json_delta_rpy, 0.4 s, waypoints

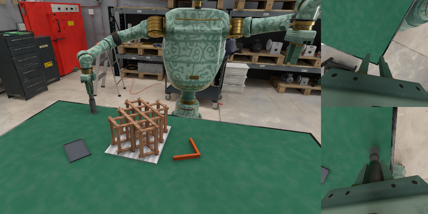R 137 -656 156, 0 0 -100, -100 9 0, 34. L 465 335 447, 0 0 -100, -100 5 0, 26. Base. Camera 1241 -232 628, -88 2 -47, 2 100 2

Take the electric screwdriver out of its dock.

{"right": {"position": {"x": -0.7, "y": 0.2, "z": 12.1}, "rotation": {"roll": 0.0, "pitch": 0.0, "yaw": -0.1}, "grip": 0.22}, "left": {"position": {"x": 0.2, "y": 0.0, "z": -0.1}}, "base": {"forward": 0.1, "left": 0.1, "turn_left": 0.0}}
